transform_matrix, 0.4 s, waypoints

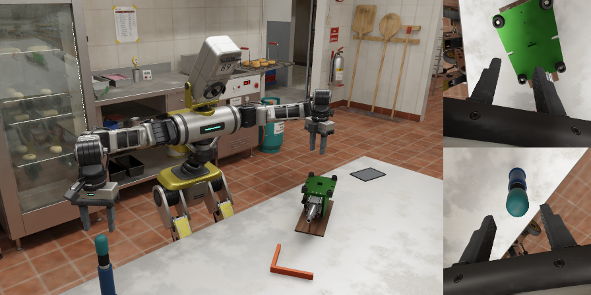R 441 -577 243, 0 0 -100, -64 -77 0, 56. L 397 302 251, 0 -1 -100, 100 -1 0, 40. Base. Camera 1354 -812 798, -77 53 -35, 57 82 -1
right matrix: 0.771 -0.637 -0.003 0.441 -0.637 -0.771 0.002 -0.577 -0.004 0.001 -1.000 0.243; gripper: 0.056
left matrix: 0.012 1.000 0.002 0.397 1.000 -0.012 -0.006 0.302 -0.006 0.002 -1.000 0.251; gripper: 0.040
base: 0.000 0.000 0.000

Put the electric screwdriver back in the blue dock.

done
